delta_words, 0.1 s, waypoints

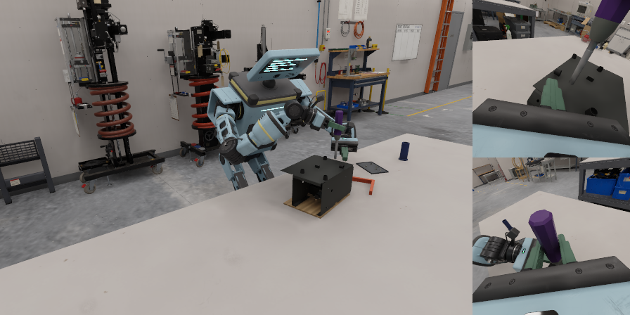R 413 310 1153, 93 38 -3, -3 0 -100, 28. L 449 448 1162, -25 29 -92, -96 0 26, 0. Base. Camera 624, -1 35 94, 100 4 0

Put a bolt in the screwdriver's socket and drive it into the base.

R right 1 up 1 near 1 tipaway 0 close 28 L right 2 down 10 away 1 tipaway 1 B500500500
